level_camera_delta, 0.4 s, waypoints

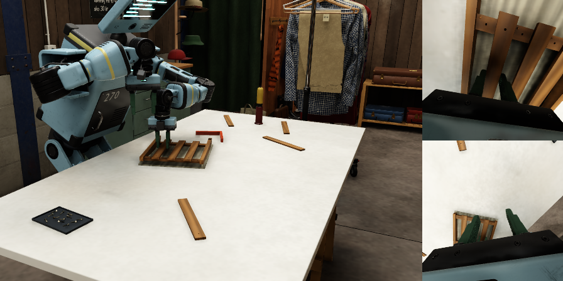R -226 309 1374, -1 100 0, -94 0 -34, 57. L -196 524 1663, 1 100 1, 99 -1 -11, 29. Base. Camera 1328, 0 29 96, 100 -2 0

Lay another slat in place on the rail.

R500500500 L500503500500500500493 B500500500
